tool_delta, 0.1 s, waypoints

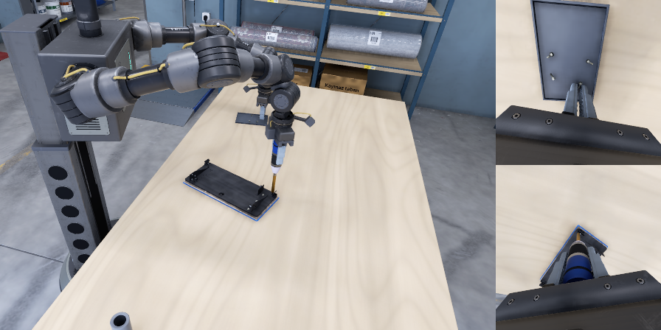R 132 639 931, 0 100 0, 25 0 -97, 35. L 116 800 1498, -1 100 0, 25 0 97, 6. Base. Camera 1575, 3 59 81, 100 -6 0

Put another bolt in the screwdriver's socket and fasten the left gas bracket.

R500500502500500501490 L500501501501500500494 B500500500
